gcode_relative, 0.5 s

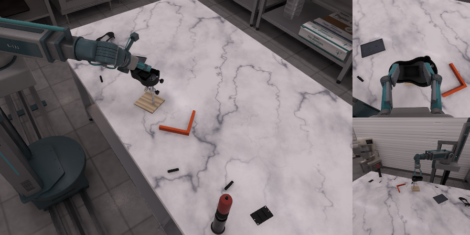R 539 -333 217, 66 26 -70, 38 -93 2, 57. Base. Camera 142 -1183 972, 36 54 -76, 83 -56 0

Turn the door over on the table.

G91 G1 X-0.1 Y-0.1 Z29.5
